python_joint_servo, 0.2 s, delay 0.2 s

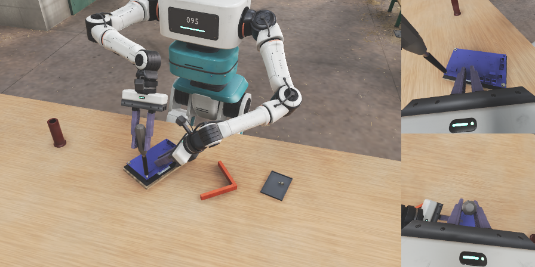R joints 93 6 -92 74 -110 75 -119, 606 39 191, 46 9 -89, 18 -98 0, 30. L joints 54 34 -64 78 -80 62 117, 521 49 53, 1 -71 -70, -100 -1 0, 13. Torso joints 338. Base. Camera 1254 525 893, -71 -31 -64, -41 91 1
right.servo_j([1.629, 0.108, -1.599, 1.300, -1.924, 1.311, -2.075])
right.gripper.move(0.030)
left.servo_j([0.951, 0.599, -1.114, 1.362, -1.390, 1.089, 2.045])
left.gripper.move(0.013)
torso.move(0.338)
base.move(0.000, 0.000, 0.000)

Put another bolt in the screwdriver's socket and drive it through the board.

right.servo_j([1.626, 0.101, -1.601, 1.288, -1.925, 1.308, -2.079])
right.gripper.move(0.000)
left.servo_j([0.950, 0.594, -1.117, 1.354, -1.394, 1.088, 2.044])
left.gripper.move(0.014)
